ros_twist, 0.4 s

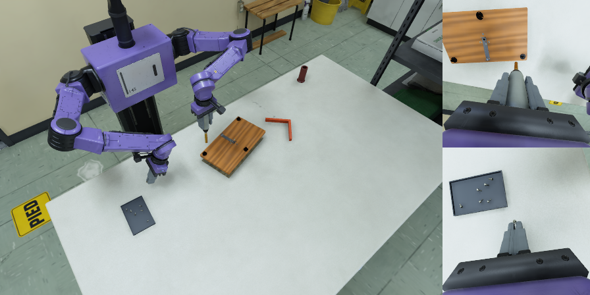R 433 -193 58, -6 -45 -89, -99 11 1, 3. L 449 95 235, 0 1 -100, 1 -100 -1, 32. Base. Camera 1097 -345 1088, -47 38 -79, 63 78 0

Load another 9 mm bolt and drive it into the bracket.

right_twist: {linear: {x: -0.049, y: 0.022, z: 0.028}, angular: {x: -0.51, y: 0.29, z: -1.56}}
right_gripper: {position: 0.005}
left_twist: {linear: {x: -0.052, y: -0.208, z: 0.050}, angular: {x: -0.01, y: -0.01, z: -0.03}}
left_gripper: {position: 0.000}
cmd_vel: {linear: {x: 0.000, y: 0.000}, angular: {z: 0.000}}
